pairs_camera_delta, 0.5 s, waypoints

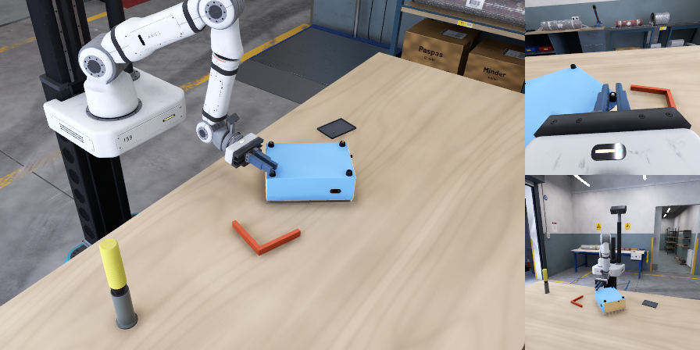R 22 -22 1460, 77 50 -40, -63 45 -64, 12. Base. Camera 978, 0 -80 -60

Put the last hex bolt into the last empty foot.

position x=+0 y=+0 z=+0 grip=-1 | base forward=+0 left=+0 turn_left=+0.0
